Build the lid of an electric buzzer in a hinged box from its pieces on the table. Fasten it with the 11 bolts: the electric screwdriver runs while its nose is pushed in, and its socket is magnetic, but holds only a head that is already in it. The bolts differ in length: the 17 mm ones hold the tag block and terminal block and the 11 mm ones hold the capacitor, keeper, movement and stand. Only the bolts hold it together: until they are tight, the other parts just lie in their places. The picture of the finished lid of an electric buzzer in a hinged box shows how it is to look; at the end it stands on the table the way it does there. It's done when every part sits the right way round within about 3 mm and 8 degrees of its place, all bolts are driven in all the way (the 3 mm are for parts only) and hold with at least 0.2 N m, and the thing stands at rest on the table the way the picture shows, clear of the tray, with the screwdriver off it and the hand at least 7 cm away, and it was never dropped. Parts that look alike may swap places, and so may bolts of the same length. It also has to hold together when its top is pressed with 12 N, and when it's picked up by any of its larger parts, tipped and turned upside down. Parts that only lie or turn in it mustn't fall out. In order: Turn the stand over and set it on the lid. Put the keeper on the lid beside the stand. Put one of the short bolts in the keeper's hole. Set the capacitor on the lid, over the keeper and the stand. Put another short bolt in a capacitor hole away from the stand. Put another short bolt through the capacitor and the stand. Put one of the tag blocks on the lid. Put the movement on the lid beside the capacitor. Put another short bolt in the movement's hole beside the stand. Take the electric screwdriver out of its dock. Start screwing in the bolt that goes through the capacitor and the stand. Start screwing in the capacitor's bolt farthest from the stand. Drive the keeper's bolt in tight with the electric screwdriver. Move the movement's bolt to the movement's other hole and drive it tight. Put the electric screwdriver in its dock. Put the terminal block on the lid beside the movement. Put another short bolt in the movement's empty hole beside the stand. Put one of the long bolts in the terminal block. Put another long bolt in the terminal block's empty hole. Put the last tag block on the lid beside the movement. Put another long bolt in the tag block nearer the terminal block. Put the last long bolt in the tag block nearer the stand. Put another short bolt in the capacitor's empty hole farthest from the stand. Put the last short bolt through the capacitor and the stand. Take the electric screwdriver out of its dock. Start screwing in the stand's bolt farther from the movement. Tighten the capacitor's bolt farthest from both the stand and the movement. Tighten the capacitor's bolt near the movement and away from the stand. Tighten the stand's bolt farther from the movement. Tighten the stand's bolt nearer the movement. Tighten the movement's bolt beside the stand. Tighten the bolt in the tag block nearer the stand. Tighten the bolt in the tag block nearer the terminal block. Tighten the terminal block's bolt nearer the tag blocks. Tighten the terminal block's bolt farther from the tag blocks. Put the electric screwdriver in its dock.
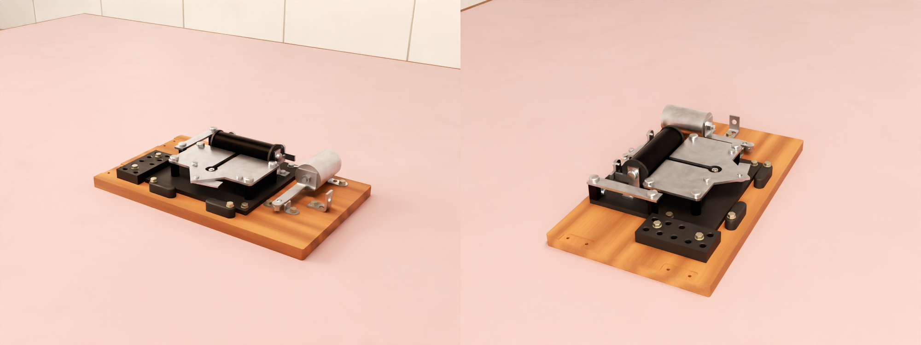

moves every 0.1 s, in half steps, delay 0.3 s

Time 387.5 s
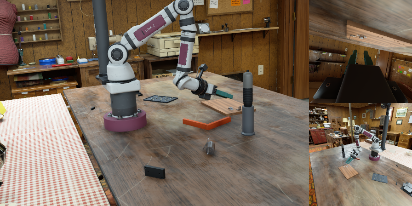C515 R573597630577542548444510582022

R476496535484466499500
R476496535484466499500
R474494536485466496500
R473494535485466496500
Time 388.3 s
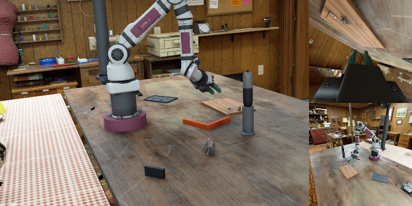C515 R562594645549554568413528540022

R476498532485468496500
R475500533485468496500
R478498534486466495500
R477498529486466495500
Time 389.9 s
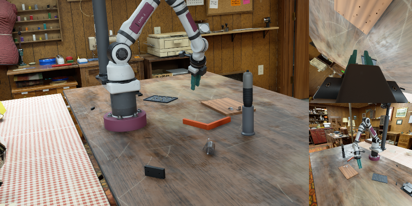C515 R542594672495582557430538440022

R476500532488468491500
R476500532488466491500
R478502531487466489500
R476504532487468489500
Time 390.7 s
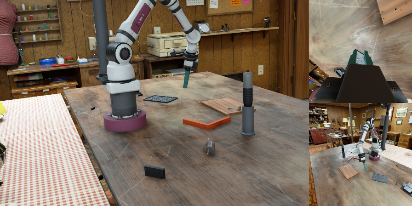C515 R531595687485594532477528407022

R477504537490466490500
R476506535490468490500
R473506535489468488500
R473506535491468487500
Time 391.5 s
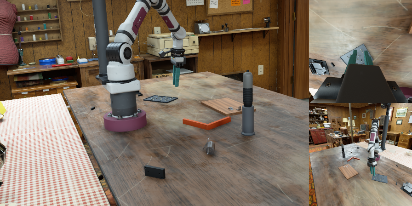C515 R520597703491599509529511405022

R484510522497482492500
R488508514499488496500
R493506508499492498500
R498504504
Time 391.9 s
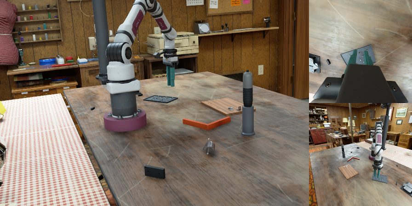C515 R515599710499600501549501413022

hold
R500500500
hold
hold
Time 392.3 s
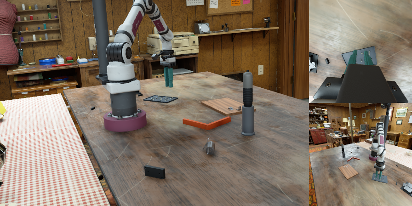C515 R513600712501600499555499417022

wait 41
R498500501500498500500
R498496501500494500500
R496494501502488499500
R494496499503480500500
R493498498501472502500
R494498499501466502500
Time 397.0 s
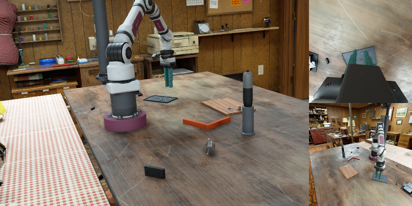C515 R513600712501600499557499418022

R493498500503464500500
R492500499504464502500
R492502499502464503500
R492500499501462502500
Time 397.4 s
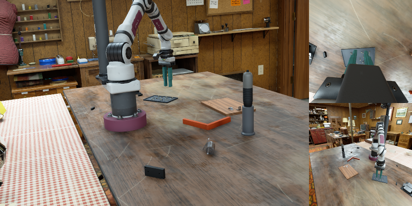C515 R511599712500600501569500428022

R490500497501462502500
R490502497503464500500
R493502498503464500500
R494502499502462503500
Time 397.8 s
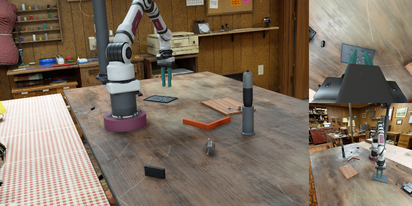C515 R509599711498600503588503453022

R493502500502462503500
R490502500503464500500
R490502500503464500500
R492502499501464502500
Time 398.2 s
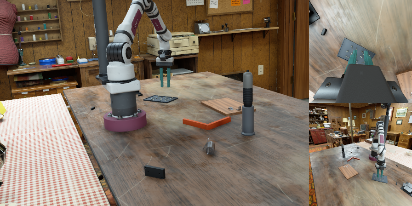C515 R508599710496600504598505480022

R492504499501464502500
R490504500502462503500
R493504500504462502500
R494502499503464500500
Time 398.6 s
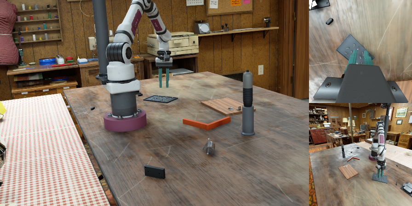C515 R506600710495600504600505504022

R493504498501464502500
R492504499502464503500
R493504500504464502500
R493504500503462500500
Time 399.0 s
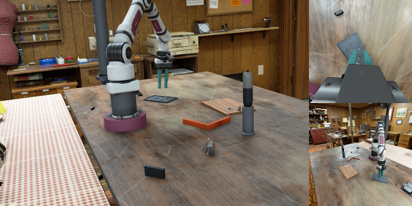C515 R504601710492600504593506535022

R492504499503462500500
R492504499503464500500
R493502498501464502500
R494502499502464503500
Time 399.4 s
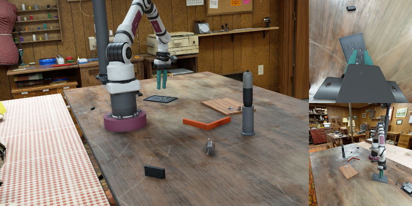C515 R503602710490599503580506560022

R493504500504464502500
R493506500503462500500
R492504499501462502500
R490504500502464503500
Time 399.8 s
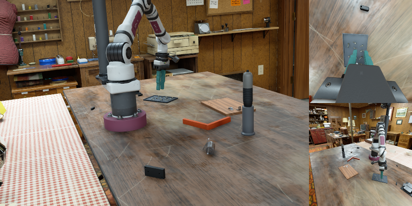C515 R502602709487599502560506580022

R492504499504464502500
R493504498503464500500
R493504498503462500500
R493506500501462502500
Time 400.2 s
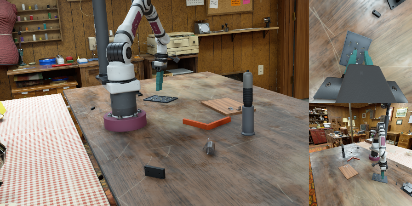C515 R500603709486599500535505593022

R493506500502464503500
R492506499504464502500
R490506497503464500500
R492504499503464500500
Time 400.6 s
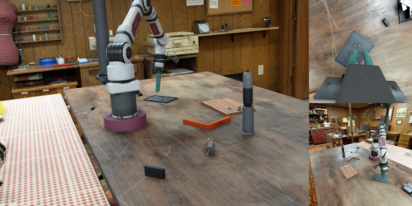C515 R499604709486599498508503600022

R493506500501464502500
R494508499501466502500
R496506498504470502500
R496506498504476502500
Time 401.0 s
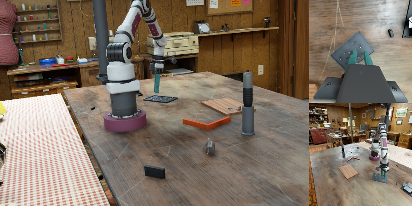C515 R497606709485599496480501598022

R496506498501484502500
R497504500500490500500
hold
R500502500500498500500
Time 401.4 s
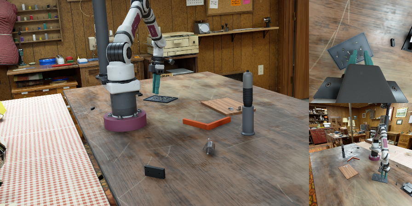C515 R496607709485599494458499591022

hold
hold
hold
hold
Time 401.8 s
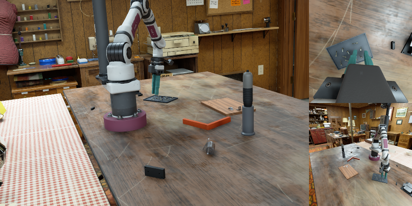C515 R496608709486599494454499589022

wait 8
R500500500500500500488
R500502500
R498506501
R500512503
R501518504
R501518502
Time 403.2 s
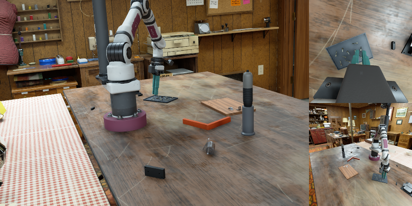C515 R496608709485599494454499589009

R500514500
R500510500
R500506500
hold
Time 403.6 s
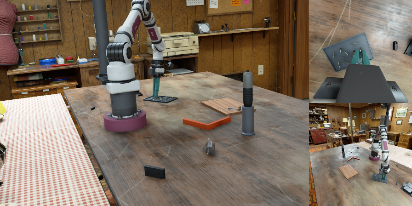C515 R496612709485599493454499589009

hold
R500504500500500500503
R500504500500500500503
R500504500500500500503
R500504500500500500497
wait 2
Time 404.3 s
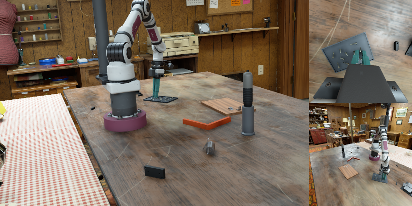C515 R496613709485599493454499589010

hold
hold
R500504500500500500497
hold
hold
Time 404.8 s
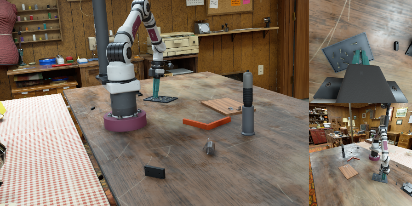C515 R496613709485599493454499589007

hold
hold
hold
hold
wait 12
